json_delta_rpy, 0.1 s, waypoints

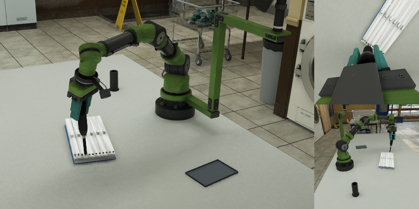R 503 217 948, 7 -29 -95, -86 -50 9, 36. Camera 950 1445 1538, -47 -79 -40, -87 50 3

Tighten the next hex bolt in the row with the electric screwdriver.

{"arm": {"position": {"x": -0.7, "y": -0.5, "z": 0.2}, "rotation": {"roll": 0.3, "pitch": -0.8, "yaw": 0.0}, "grip": 0.00}}
